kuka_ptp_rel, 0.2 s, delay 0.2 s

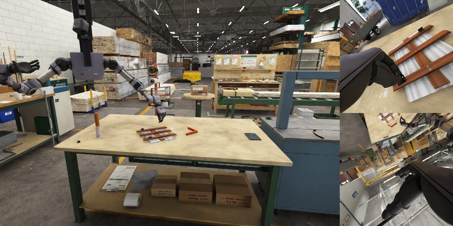R joints 27 48 84 -46 63 -6, 579 -352 1377, 84 37 40, -28 92 -27, 96, tips 15 -12 123, 26 102 126, 5 106 125, -16 106 122, -40 103 103. L joints -11 47 83 49 -33 1, 425 586 850, 7 -1 -100, -99 -12 -7, 0, tips 15 -41 124, 21 -53 125, 5 -53 125, -12 -43 56, -28 -41 51. Torso joints 553. Base. Camera 2052 37 1384, -90 36 -26, 37 93 0

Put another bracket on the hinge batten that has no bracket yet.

R: PTP_REL {A1 0.05, A2 -0.13, A3 0.00, A4 -0.11, A5 -0.02, A6 0.03}
L: PTP_REL {A1 1.52, A2 -0.49, A3 -1.90, A4 1.51, A5 -0.43, A6 -2.93}
